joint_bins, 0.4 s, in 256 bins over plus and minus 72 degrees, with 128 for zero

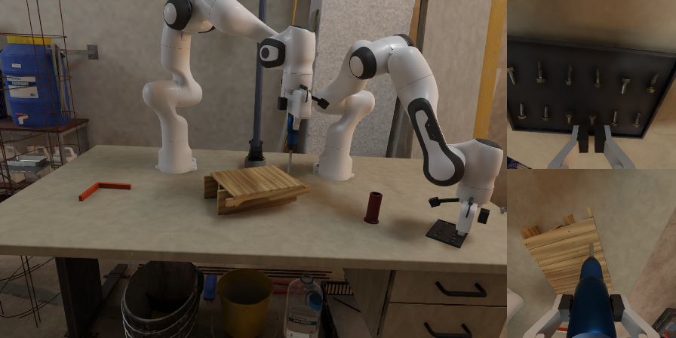R joints 39 11 12 109 -3 61 -48, 441 104 307, 0 0 -100, 98 17 0, 37. L joints 2 42 -30 116 39 32 -1, 568 644 23, 0 -1 -100, -81 59 0, 6. Camera 1473 -35 515, -94 2 -33, 0 100 5

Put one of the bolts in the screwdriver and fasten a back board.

128 128 128 128 128 128 128 86 127 129 129 127 129 127 127 50
